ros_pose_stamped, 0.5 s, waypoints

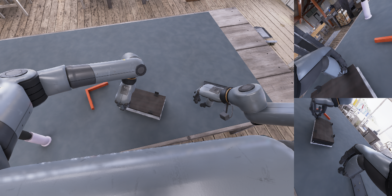R 352 -288 114, 0 0 -100, 86 51 0, 10, tips 17 34 123, 25 60 124, 6 60 124, -13 41 66. L 411 70 67, -2 1 -100, 90 -43 -2, 0, tips 17 -40 123, 24 -54 124, 6 -53 124, -14 -43 56. Base. Camera 112 -8 690, 45 -6 -89, -12 -99 0
right_pose: {position: {x: 0.3518, y: -0.2879, z: 0.1138}, orientation: {x: -0.496, y: -0.868, z: -0.002, w: 0.001}}
right_gripper: {position: 0.0097}
right_thumb: {thumb_x: 0.0171, thumb_y: 0.0335, thumb_z: 0.1233}
right_index: {index_x: 0.0246, index_y: 0.0596, index_z: 0.1244}
right_middle: {middle_x: 0.0056, middle_y: 0.0598, middle_z: 0.1243}
right_ring: {ring_x: -0.0131, ring_y: 0.0406, ring_z: 0.0663}
left_pose: {position: {x: 0.4115, y: 0.0705, z: 0.0668}, orientation: {x: -0.846, y: -0.533, z: 0.005, w: 0.011}}
left_gripper: {position: 0.0000}
left_thumb: {thumb_x: 0.0166, thumb_y: -0.0403, thumb_z: 0.1230}
left_index: {index_x: 0.0241, index_y: -0.0538, index_z: 0.1244}
left_middle: {middle_x: 0.0056, middle_y: -0.0535, middle_z: 0.1242}
left_ring: {ring_x: -0.0136, ring_y: -0.0434, ring_z: 0.0561}
base: {forward: 0.0000, left: 0.0000, turn_left: 0.000}

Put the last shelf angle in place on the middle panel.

right_pose: {position: {x: 0.3522, y: -0.2877, z: 0.1137}, orientation: {x: -0.496, y: -0.868, z: -0.002, w: 0.001}}
right_gripper: {position: 0.0099}
right_thumb: {thumb_x: 0.0170, thumb_y: 0.0334, thumb_z: 0.1235}
right_index: {index_x: 0.0242, index_y: 0.0591, index_z: 0.1244}
right_middle: {middle_x: 0.0056, middle_y: 0.0594, middle_z: 0.1243}
right_ring: {ring_x: -0.0133, ring_y: 0.0406, ring_z: 0.0660}
left_pose: {position: {x: 0.4118, y: 0.0702, z: 0.0655}, orientation: {x: -0.846, y: -0.533, z: 0.005, w: 0.011}}
left_gripper: {position: 0.0041}
left_thumb: {thumb_x: 0.0165, thumb_y: -0.0359, thumb_z: 0.1230}
left_index: {index_x: 0.0242, index_y: -0.0582, index_z: 0.1243}
left_middle: {middle_x: 0.0056, middle_y: -0.0578, middle_z: 0.1243}
left_ring: {ring_x: -0.0134, ring_y: -0.0435, ring_z: 0.0561}
